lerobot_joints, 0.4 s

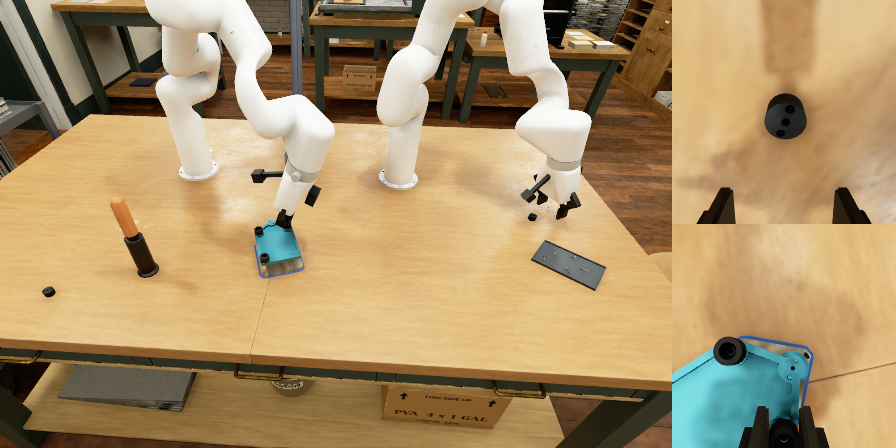R joints 60 25 -9 108 -6 65 157, 375 21 841, -7 -33 -94, -98 22 0, 20. L joints -58 13 -10 141 -26 18 -111, 215 751 797, -10 23 -97, -92 -40 0, 64. Camera 1093 190 1427, -76 -5 -64, -7 100 1
{"right_j1.pos": 60.1, "right_j2.pos": 24.9, "right_j3.pos": -9.1, "right_j4.pos": 108.2, "right_j5.pos": -5.7, "right_j6.pos": 65.2, "right_j7.pos": 156.8, "right_grip.pos": 22, "left_j1.pos": -58.3, "left_j2.pos": 12.8, "left_j3.pos": -10.2, "left_j4.pos": 141.0, "left_j5.pos": -25.5, "left_j6.pos": 18.1, "left_j7.pos": -110.7, "left_grip.pos": 72}

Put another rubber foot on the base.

{"right_j1.pos": 60.1, "right_j2.pos": 25.3, "right_j3.pos": -9.0, "right_j4.pos": 108.5, "right_j5.pos": -5.7, "right_j6.pos": 64.6, "right_j7.pos": 156.9, "right_grip.pos": 0, "left_j1.pos": -58.3, "left_j2.pos": 12.8, "left_j3.pos": -10.2, "left_j4.pos": 141.0, "left_j5.pos": -25.5, "left_j6.pos": 18.1, "left_j7.pos": -110.7, "left_grip.pos": 72}
